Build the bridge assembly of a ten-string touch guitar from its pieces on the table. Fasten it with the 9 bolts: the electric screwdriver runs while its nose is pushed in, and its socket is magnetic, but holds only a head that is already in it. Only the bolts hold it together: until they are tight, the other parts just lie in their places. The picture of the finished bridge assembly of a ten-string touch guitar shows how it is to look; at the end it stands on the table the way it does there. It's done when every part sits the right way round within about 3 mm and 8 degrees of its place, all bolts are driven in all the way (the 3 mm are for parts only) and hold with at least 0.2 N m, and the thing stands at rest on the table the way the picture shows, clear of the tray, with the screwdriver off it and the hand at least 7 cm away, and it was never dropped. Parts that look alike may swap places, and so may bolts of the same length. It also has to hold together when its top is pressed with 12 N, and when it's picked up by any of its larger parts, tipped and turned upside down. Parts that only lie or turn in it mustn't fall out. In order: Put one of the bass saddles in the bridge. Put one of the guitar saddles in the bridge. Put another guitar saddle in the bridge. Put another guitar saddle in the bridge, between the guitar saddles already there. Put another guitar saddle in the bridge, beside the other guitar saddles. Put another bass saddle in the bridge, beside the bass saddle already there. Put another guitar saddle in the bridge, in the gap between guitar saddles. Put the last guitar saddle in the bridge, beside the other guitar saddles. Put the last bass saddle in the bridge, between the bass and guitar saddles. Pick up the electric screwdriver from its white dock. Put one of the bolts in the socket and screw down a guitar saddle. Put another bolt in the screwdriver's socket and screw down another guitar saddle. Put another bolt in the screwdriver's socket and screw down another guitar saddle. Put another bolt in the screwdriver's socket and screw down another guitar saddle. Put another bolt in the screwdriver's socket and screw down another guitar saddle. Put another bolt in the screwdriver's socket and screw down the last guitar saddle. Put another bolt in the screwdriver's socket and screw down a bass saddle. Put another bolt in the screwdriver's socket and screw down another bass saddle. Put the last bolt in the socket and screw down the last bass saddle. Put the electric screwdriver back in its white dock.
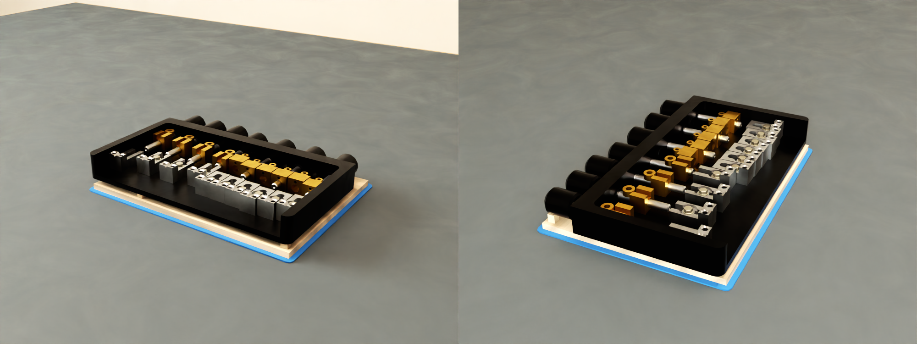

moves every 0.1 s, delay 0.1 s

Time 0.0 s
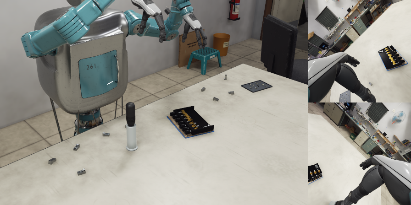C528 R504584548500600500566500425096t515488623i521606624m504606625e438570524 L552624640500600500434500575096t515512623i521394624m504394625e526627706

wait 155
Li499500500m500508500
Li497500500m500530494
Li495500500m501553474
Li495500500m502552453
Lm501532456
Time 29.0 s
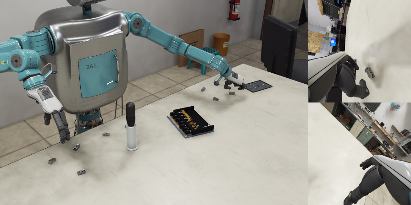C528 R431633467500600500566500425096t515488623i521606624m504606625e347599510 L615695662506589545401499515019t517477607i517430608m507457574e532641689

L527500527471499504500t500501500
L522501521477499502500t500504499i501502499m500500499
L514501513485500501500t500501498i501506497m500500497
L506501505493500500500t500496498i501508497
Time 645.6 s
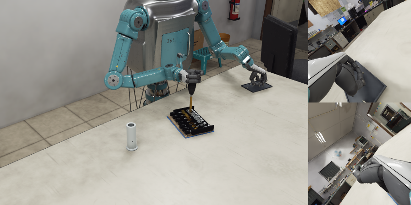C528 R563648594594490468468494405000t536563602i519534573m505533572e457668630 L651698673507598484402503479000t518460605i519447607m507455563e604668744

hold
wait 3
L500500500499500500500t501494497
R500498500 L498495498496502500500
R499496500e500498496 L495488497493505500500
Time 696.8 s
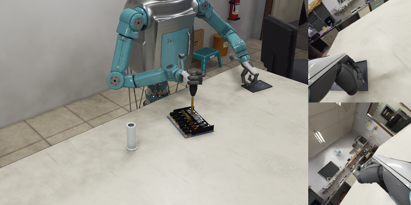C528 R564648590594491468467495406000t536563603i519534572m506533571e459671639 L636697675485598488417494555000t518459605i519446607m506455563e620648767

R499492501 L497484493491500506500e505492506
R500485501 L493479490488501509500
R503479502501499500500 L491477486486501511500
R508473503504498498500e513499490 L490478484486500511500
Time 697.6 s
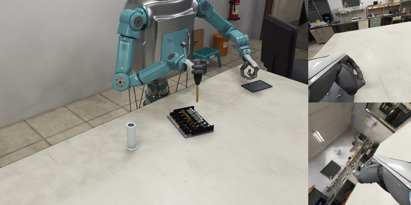C528 R569633592595488471472504404000t536563603i519534572m506533571e468672635 L629683663462583459419492558000t518459605i519446607m506455563e620646769

R530481512508495495500 L485493478486500512500
R531485513508495495500 L484495477486500512500
R532487514508495495500e537499504 L484497476486500512500
R533490515508495495500 L483497475486501513500
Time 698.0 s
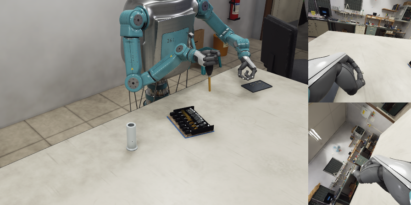C528 R582624597596482477480517404000t536563603i519534572m506533571e484673635 L621679653449565445421489561000t518459605i519446607m506455563e617652766

R534493515508495495500 L483497475487501513500
R534495515508495495500e531495509 L483497475487500513500
R534497514508495495500 L484495476488500512500
R534500513508495496500e525492501 L487490479490500510500
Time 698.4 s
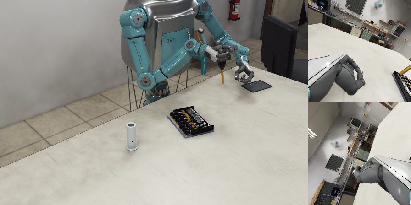C528 R596621604595477481489529405000t536563603i519534572m506533571e499671639 L613677641437542435424487564000t518459605i519446607m506455563e612659760

R532502513507495496500e521490492 L490488485493500507500
R526503510506496497500e516490487 L493490491
R518502507504498498500e511492489 L497493495
L499496498
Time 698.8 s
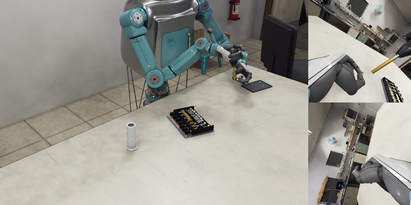C528 R610622609595472485497539408000t536563603i519534572m506533571e508668637 L609672634434529431426486565000t518459605i519446607m506455563e610662755

R502500501 L499498500499500500500
R500499500501499501500
hold
hold
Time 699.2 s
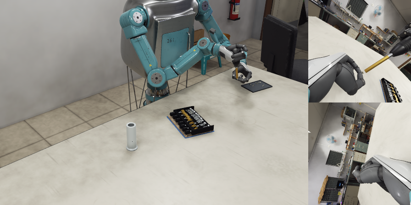C528 R612622610595471485498541409000t536563603i519534572m506533571e509666636 L608671634434528431426486565000t518459605i519446607m506455563e610662754

hold
hold
hold
Li501507496
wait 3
L500499500499500500500
L499497500496501501500
L499496500493502502500
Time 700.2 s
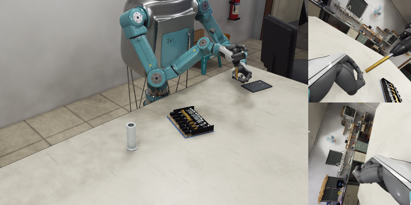C528 R612622610595472486498541409000t536563603i519534572m506533571e509666636 L608671634434528430426487566000t518459605i519447607m506455563e610662754

L499496499490502502500
L499498498491501502500
Rm500511487 L499500498493501501500
L500500499e509493500
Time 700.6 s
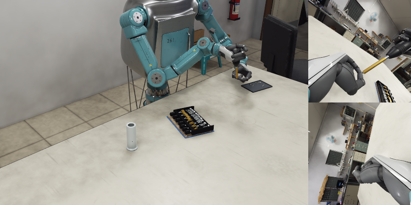C528 R612622610595472486498541409000t536563603i519534572m506533571e509666636 L608669633431517429428492569000t518459605i519447607m506455563e613660755

Ri503510484 L500499500498500500500
L500499500
L500500499
Rm500511486
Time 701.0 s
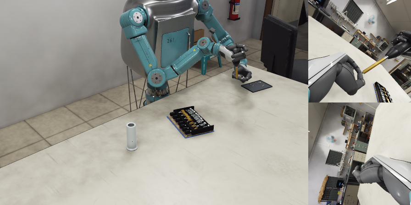C528 R612622610595472486499541409000t536563603i520534572m505534572e509666636 L608669633431514429428495569000t518459605i519447607m506455563e615658755

L499501499
L499501498t501495498
Ri502510484
L500500499
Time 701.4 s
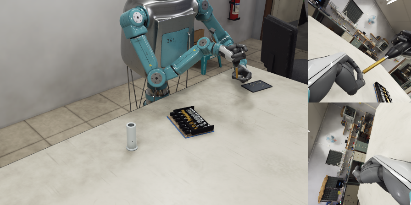C528 R612622610595472486499541409000t536563603i520534572m505534572e509666636 L608669632431514429428495569000t518459605i519447607m506455563e615659754

hold
L499500500503500500500
L499499501507499499500e501499501
L500498502510498498500
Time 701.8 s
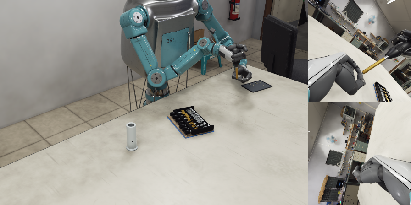C528 R612622610595472486498541409000t536563603i519534572m505534571e509666636 L607670632431515429428494569000t518459605i519447607m506455563e615658754

L501498502511498498500
L500499501509496497500
L500500501503493496500
L500501501499491495500
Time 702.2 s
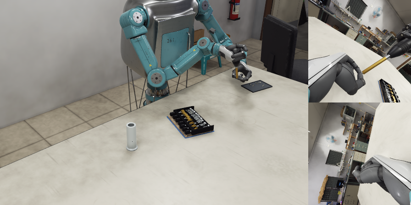C528 R612622610595471486499541409000t536563603i519534572m505534571e509666636 L608669632434528430425487565000t518459605i519447607m506455563e611661754

L499501501497491495500t500495497
L499500501497490495500i502507495
L499500501497490495500
L499500501498493497500
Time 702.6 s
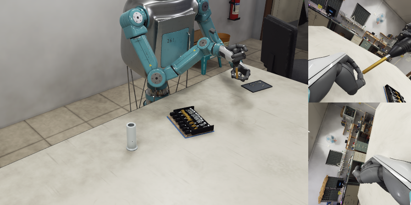C528 R612622610595471485499541409000t536563603i519534572m505534571e509666636 L608670632447530421416494554000t518459605i519447607m506455563e599668754

L500500500499496498500
L500500500t500494497
hold
hold
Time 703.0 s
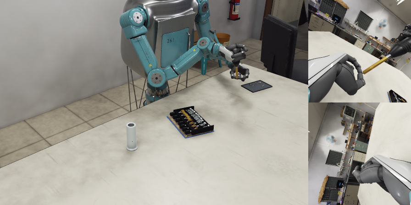C528 R612622610595471486498541409000t536563603i519534572m505534571e509666636 L608670632454531417412498548000t518459605i521447607m506455563e592671753

hold
Rm501510485
L500499499
L500500499t501496498i499505497
Lt500499500i500501500
Lt500501500i500499500
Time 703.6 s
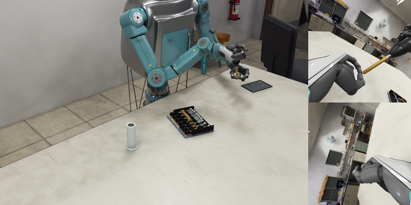C528 R612622610595472486498541409000t536563603i519534572m506533571e509666636 L608670632453530417412498548000t518459606i521447607m506455563e592671753

Lt500502500i501498500
Lt500503500i501497500
Lt500503500i500497500
Rm500511486 Lt500504500i499496500m500501503
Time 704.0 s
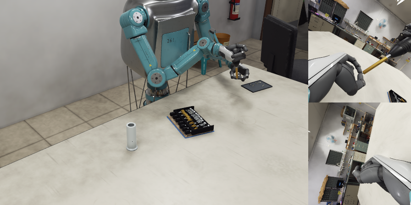C528 R612622610595472486498541409000t536563603i519534572m506533571e509666636 L608670632453530417412498548000t518461606i522445607m506455563e592671753

Li498496500m500501506
Li498497501m500500507
Lt500502501i498498501m500500506
Lm500500506
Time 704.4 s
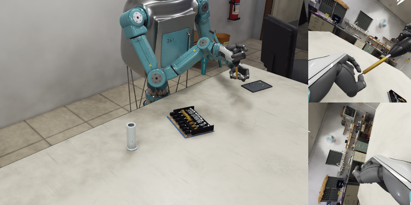C528 R612622610595472486498541409000t536563603i519534572m505533571e509666636 L608670632453530417412498548001t518465606i520441607m506456568e592671753

hold
L500501500i499500500
L501503502
L501506503m500500501
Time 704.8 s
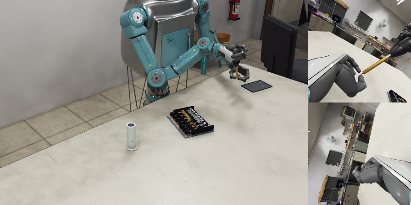C528 R612622610595472486498541409000t536563603i519534572m505533571e509666636 L608670632453530417412498548003t517466607i519440608m506456574e592671753

L502507504
L502505504
L501502502
hold
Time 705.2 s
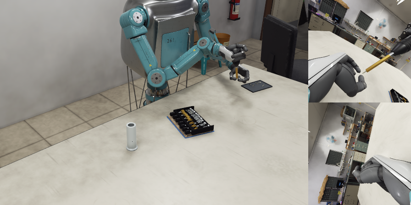C528 R612622610595472486499541409000t536563603i519534572m505533571e509666636 L609672634453530417412498548003t518466607i518440608m506456574e592671755

L500500500
hold
hold
L500500500
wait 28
Rm500511487
hold
hold
hold
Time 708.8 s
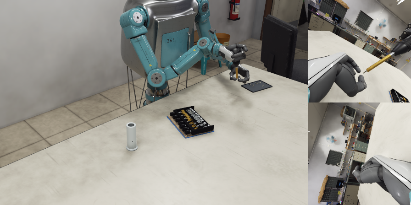C528 R612622610595472486498541409000t536563603i519534572m506534571e509666636 L609672634453530417412498548003t518466607i518440608m506456574e592671755

hold
hold
Rm501511486
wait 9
Rm500511486
hold
hold
hold
hold
hold
hold
hold
Rm500510485
hold
hold
hold
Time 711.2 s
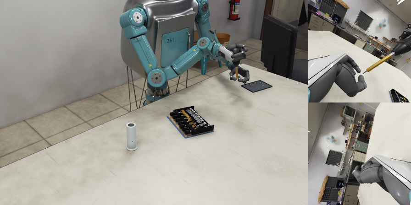C528 R612622610595472486498541409000t536563603i519534572m505533571e509666636 L609672634453530417412498548003t518466607i518440608m506456574e592671755

hold
hold
hold
hold
hold
Rm500511486
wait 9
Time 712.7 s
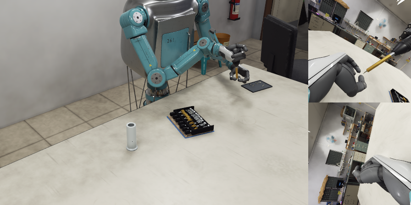C528 R612622610595472486498541409000t536563603i519534572m505533571e509666636 L609672634453530417412498548003t518466607i518440608m506456574e592671755

Rm501511486
R500499500e500499496 L500502501
R499497499e500497492 L501505503
R488494494498502502500e493499487 L508507510503501498500
R473492487494504505500 L516507518508503495500
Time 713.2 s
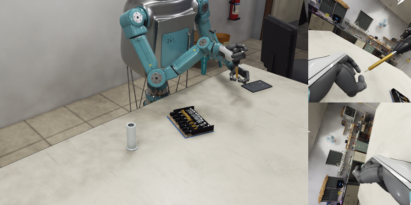C528 R611621609595472486498541409000t536563603i519534572m506533571e509666634 L610674635453531417413498548003t518466607i518440608m506456574e593671755

R461492481491505507500e472503481 L523505527512504492500
R455494477490506508500e465502479 L528502533515505490500
R453499475489507508500 L531501535517506489500
R454505473489507508500m500511486 L532500534517506488500
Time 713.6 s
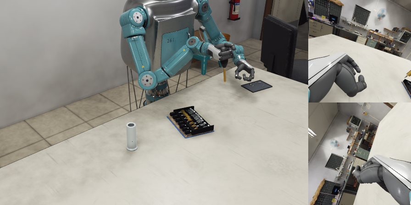C528 R594619601596479481487527405000t536563603i519534572m506533571e499667627 L620676647454551428416499554003t518466607i518440608m506456574e605661765

R456514474489507508500 L532502533517506487500
R457521476489507509500 L531504532516505487500
R462529480489507508500e451504508 L531508532516505487500
R469535484490507507500e458508522 L530510531516506487500
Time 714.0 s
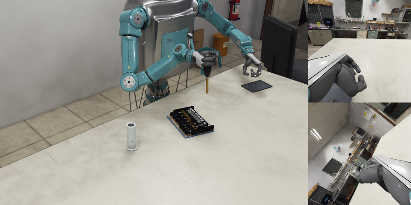C528 R575626590596487474476509403000t536563603i519534572m506533571e478667622 L634679662461575447420501560003t518466607i518440608m506456574e620644774

R478537490492506506500e470511533 L528514530516506486500
R485535494494505505500e481511538 L526517530515505486500
R491525497496503503500 L525522528515505486500
R496513499 L525527526515505485500
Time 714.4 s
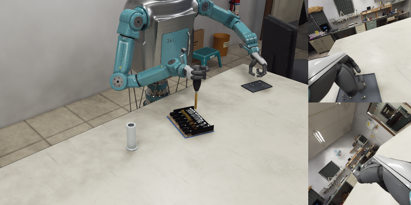C528 R566641586595491469468496405000t536563603i519534572m506533571e464671634 L647686676474591468426502567003t518466607i518440608m506456574e625631778

L520526520513505487500
R500501500 L513521513509504490500
L507512507505502494500
L502505503
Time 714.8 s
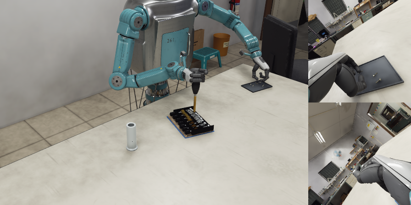C528 R566643586594490468468495405000t536563603i519534572m506533571e463672637 L655696684489598485431503572003t518466607i518440608m506456574e626631778

R501500500 L500501500
hold
hold
hold
hold
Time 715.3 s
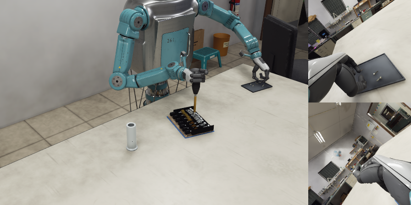C528 R566643586594490468468495405000t536563603i519534572m506533571e463672637 L655696684490598486431503572003t518466607i518440608m506456574e625632777

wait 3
R499501500
R500502500501500500500
R500503500e502504508
R500503501
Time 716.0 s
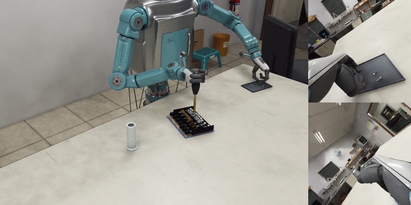C528 R566643586594490468468496405000t536563603i519534572m506533571e463672637 L655696684490598486431503572003t518466607i518440608m506456574e625632777

R500503501
hold
hold
hold
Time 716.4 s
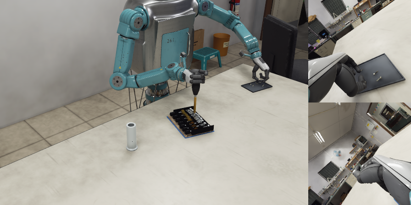C528 R566644586594490468468496405000t536563603i519534572m506533571e463673640 L655696684490598486431503572003t518466607i518440608m506456574e626632777

hold
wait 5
R499499500
R499497500
R499496499
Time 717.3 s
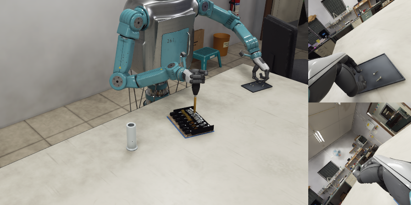C528 R566644586594491468468496405000t536563603i520534572m506533571e463673639 L655696684490598486431503572003t518466607i518440608m506456574e626632777

hold
R500500500
R500503500
R500504500
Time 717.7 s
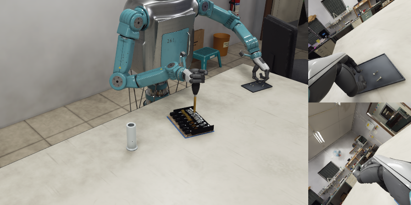C528 R566644586594490468468496405000t536563603i519534572m506533571e463673639 L655696684490598486431503572003t518466607i518440608m506456574e626632777

hold
hold
hold
hold
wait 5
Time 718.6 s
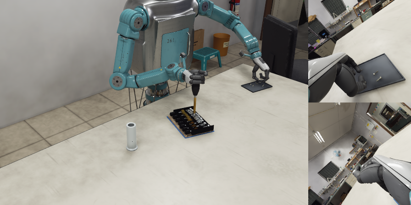C528 R566645586594490468468496405000t536563603i519534572m506533571e463673640 L655696684490598486431503572003t518466607i518440608m506456574e626632777

R500500500e501501505
R499502500
R498502501m500511487e501502510
R498501502
